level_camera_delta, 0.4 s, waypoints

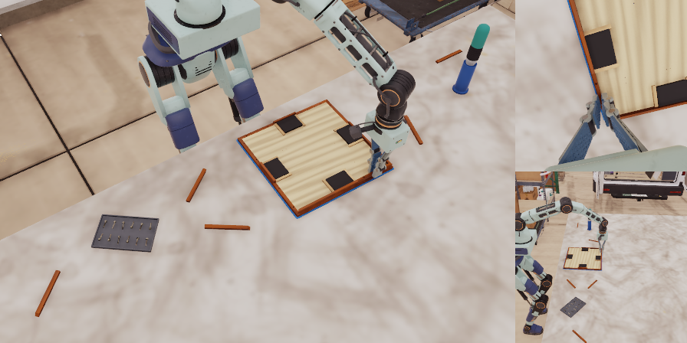R 298 1066 871, 0 100 0, -51 0 86, 5. Base. Camera 1099, -1 78 63, 100 1 0

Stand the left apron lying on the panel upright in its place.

R500500500500500500514
